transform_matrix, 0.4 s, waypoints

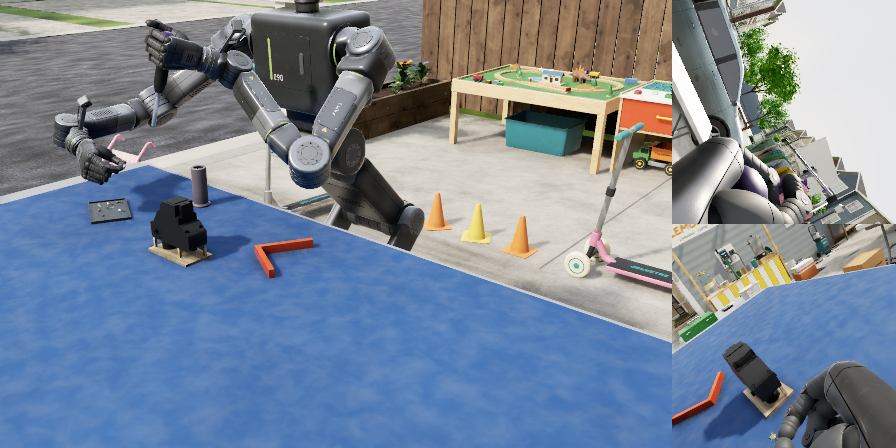R 493 -161 886, -53 74 -41, 81 58 1, 0, tips 18 40 106, 19 53 108, 6 44 69, -10 41 62, -21 40 56. L 433 -109 1218, 35 -84 41, -91 -41 -7, 0, tips 37 -64 103, 19 -34 72, 5 -33 71, -9 -30 67, -22 -31 61. Base. Camera 1397 1328 1423, -69 -62 -38, -66 75 0
right matrix: -0.245 0.811 -0.531 0.493 0.325 0.585 0.743 -0.161 0.913 0.009 -0.407 0.886; gripper: 0.000; thumb: 0.018 0.040 0.106; index: 0.019 0.053 0.108; middle: 0.006 0.044 0.069; ring: -0.010 0.041 0.062; little: -0.021 0.040 0.056
left matrix: -0.229 -0.909 0.349 0.433 0.350 -0.412 -0.842 -0.109 0.908 -0.071 0.412 1.218; gripper: 0.000; thumb: 0.037 -0.064 0.103; index: 0.019 -0.034 0.072; middle: 0.005 -0.033 0.071; ring: -0.009 -0.030 0.067; little: -0.022 -0.031 0.061
base: 0.000 0.000 0.000

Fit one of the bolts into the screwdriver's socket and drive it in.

right matrix: -0.104 0.816 -0.569 0.488 0.140 0.578 0.804 -0.148 0.985 0.004 -0.174 0.901; thumb: 0.018 0.041 0.105; index: 0.019 0.052 0.107
left matrix: -0.229 -0.928 0.296 0.453 0.420 -0.368 -0.830 -0.096 0.878 -0.066 0.474 1.230; thumb: 0.035 -0.066 0.102; index: 0.020 -0.047 0.058; middle: 0.005 -0.044 0.061; ring: -0.010 -0.040 0.051; little: -0.022 -0.041 0.046
base: 0.000 0.001 0.000
